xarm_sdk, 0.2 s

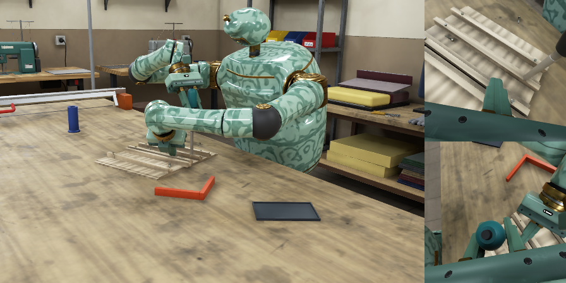R 460 47 173, 0 60 -80, 100 0 0, 29. L 522 20 37, -51 -51 -70, -70 71 -1, 0. Base. Camera 1206 1175 439, -57 -78 -26, -81 58 2
right.set_servo_cartesian([460.1, 47.4, 172.8, 179.7, -37.1, 90.2])
right.set_gripper_position(227)
left.set_servo_cartesian([522.5, 20.2, 37.4, -179.4, -45.8, -135.8])
left.set_gripper_position(0)
base.move(0.0, 0.0, 0.0)

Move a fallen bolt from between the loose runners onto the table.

right.set_servo_cartesian([460.3, 46.1, 192.2, 180.2, -37.0, 89.9])
right.set_gripper_position(9)
left.set_servo_cartesian([522.4, 20.5, 30.0, -179.8, -45.1, -135.4])
base.move(0.0, -0.1, 0.0)
